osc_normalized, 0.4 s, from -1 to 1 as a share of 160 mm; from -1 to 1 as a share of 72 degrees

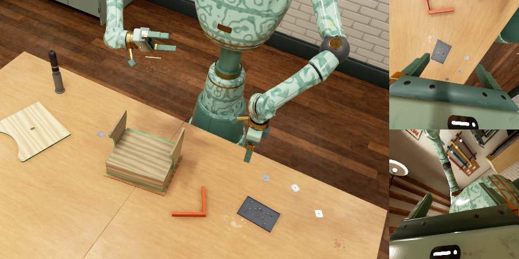R 350 -128 510, -26 96 14, -56 -3 -83, 110. L 471 282 301, 0 0 -100, -99 -17 0, 110. Camera 1436 442 1442, -61 -24 -75, -45 89 8

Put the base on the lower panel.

[0.047, -0.182, -0.455, -0.211, -0.739, 0.291, -1.00, 0.000, 0.001, 0.000, 0.000, 0.000, 0.000, -1.00]
